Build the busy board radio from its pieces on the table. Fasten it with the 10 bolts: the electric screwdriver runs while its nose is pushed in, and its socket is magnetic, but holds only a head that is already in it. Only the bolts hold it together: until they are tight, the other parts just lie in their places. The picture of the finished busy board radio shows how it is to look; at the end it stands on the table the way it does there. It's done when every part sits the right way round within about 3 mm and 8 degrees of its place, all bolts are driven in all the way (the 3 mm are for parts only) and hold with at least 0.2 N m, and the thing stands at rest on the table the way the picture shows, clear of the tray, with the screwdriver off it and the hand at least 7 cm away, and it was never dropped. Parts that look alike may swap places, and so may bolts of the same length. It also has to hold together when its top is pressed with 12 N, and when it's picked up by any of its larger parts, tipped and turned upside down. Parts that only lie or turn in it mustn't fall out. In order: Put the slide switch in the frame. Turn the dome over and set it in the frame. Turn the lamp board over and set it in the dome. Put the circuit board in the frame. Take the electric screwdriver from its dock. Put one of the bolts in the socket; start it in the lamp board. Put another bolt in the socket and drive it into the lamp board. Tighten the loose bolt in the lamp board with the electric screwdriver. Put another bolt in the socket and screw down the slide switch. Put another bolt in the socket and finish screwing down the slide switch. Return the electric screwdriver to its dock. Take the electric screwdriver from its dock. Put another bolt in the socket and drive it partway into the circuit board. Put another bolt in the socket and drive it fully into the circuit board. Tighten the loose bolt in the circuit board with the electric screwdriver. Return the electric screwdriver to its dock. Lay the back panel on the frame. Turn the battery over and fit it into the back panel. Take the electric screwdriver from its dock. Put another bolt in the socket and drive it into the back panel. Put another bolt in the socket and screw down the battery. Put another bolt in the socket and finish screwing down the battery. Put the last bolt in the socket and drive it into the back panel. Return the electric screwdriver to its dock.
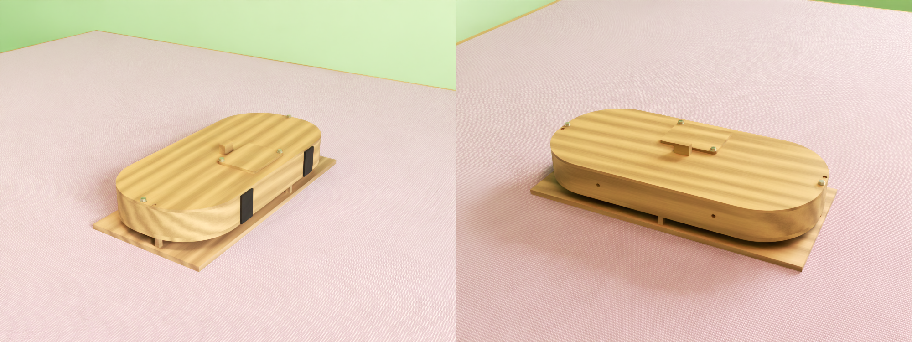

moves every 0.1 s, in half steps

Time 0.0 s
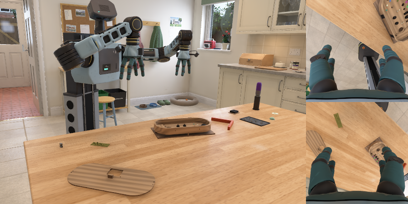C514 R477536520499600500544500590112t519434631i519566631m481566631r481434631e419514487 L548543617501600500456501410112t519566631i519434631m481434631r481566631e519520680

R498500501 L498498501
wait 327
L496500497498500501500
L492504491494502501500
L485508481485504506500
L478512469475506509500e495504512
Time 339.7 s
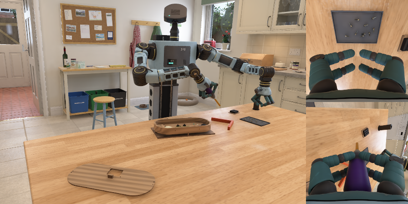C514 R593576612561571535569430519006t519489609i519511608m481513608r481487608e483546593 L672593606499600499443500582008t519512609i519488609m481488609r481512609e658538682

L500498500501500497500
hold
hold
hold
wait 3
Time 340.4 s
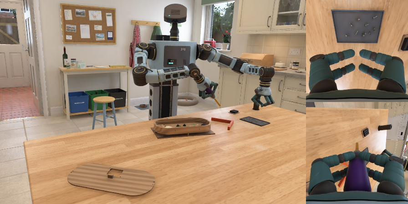C514 R593576612561571535569430519006t519489609i519511608m481513608r481487608e483546593 L672594606500600500443500582008t519512609i519488609m481488609r481512609e657538681

hold
hold
Rm500483485
hold
hold
Ri500487488
hold
hold
hold
hold
hold
hold
hold
hold
hold
hold
hold
Rr500516487
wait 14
L497498502499504498500
L493500499500512500500
L490506494500526500500
L482514485500548500500
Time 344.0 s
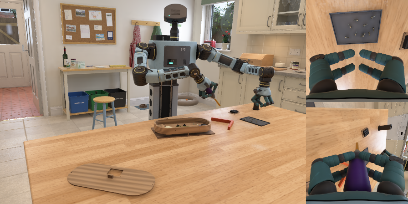C514 R593576612561571535569430519006t519489609i519511608m481513608r481487608e483546593 L672594606500600499448500585008t519512609i519488609m481488609r481512609e657538681

L476524477500570500500
L470530471500592500500
L467534466500606500500
L463536463501614502500e484508456
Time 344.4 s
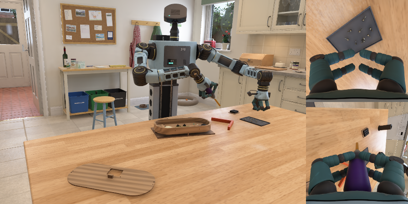C514 R593576612561571535569430519006t519489609i519511608m481513608r481487608e483546593 L667600600499600500503500600008t519512609i519488609m481488609r481512609e655541676

L465538462501616502500
L466536464501616502500
L467534466498612501500
L467530470498600501500
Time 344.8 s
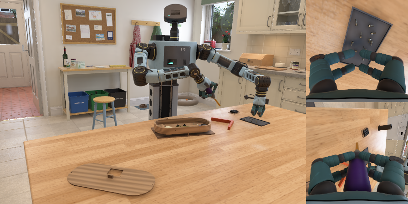C514 R593576612561571535569430519006t519489609i519511608m481513608r481487608e484547593 L661607593498600502565500576008t519512609i519488609m481488609r481512609e652542669

L472524474498582501500
L479518482498560501500
L488510491500538500500
L493504495500520500500
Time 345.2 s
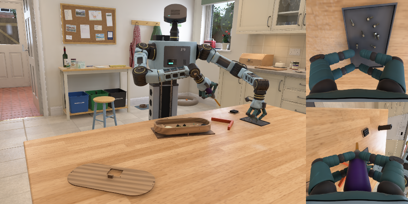C514 R593576612561571535569430519006t519489609i519511608m481513608r481487608e484546593 L658610590498600502587501549008t519512609i519488609m481488609r481512609e650543665

hold
Rm500483486
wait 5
Rt500510492i500486487 L497504504
L497512504500498500500
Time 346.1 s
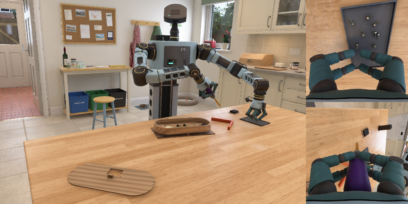C514 R593576612561571535569430519006t519489609i519511608m481513608r481487608e484547593 L658610590498600502588501547008t519512609i519488609m481488609r481512609e650543664

L497522504
L497528504500498500500
L497528502500498500500
L497524502
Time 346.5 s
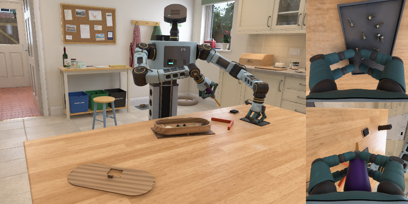C514 R593576612561571535569430519006t519489609i519511608m481513608r481487608e484547593 L658615590498600503588501548008t519512609i519488609m481489608r481512609e648545664

L498516501
L498514501m500498502
Lm500497503r500501501
Lt500496501i500504501m500502503r500496502
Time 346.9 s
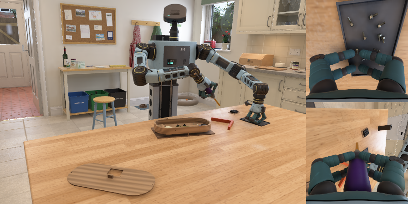C514 R593576612561571535569430519006t519489609i519511608m481513608r481487608e484546593 L658616590498600502587501549007t519512608i519489608m481491607r481511607e648545664

hold
Lt500496501i500504501m500503503r500497502
Lt500496501i500504501m500503502r500497502
Lt500499500i500502499m500501500r500499500
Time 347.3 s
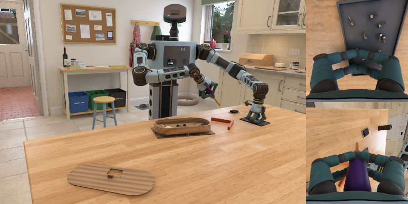C514 R593576612561571535569430519006t519489609i519511608m481513608r481487608e484547593 L658616590498600502587501549000t519507608i519493608m481494608r481507608e648545663

L497508502t500496497i500507495m500507496r500493496
L497504502r500493496
L497502502t500499499i500502499m500503499r500496499
L497498504
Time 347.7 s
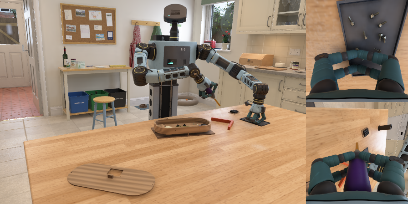C514 R593576612561571535569430519006t519489608i519511608m481513608r481487608e484547593 L658616590498600502587501549000t519505607i519495607m481495607r481506607e648546663

Lt500499500m500503499
L500498504i500503498r500496498
L499496503t500498499m500505497r500495497
Lt500497499i500504498r500494497
